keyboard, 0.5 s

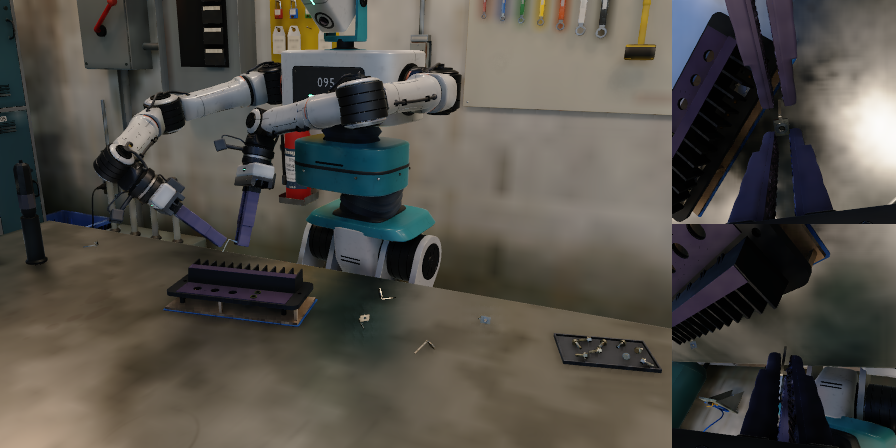R -252 396 1173, 71 67 18, -43 22 88, 8. L -204 405 1193, -18 93 -32, -43 22 88, 13. Base. Camera 495, 0 29 96, 100 0 0

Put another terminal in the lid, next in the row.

R> a65 r14 w22 k13 q13 j2 z31 L> d10 r4 s15 i5 q9 j1 x13
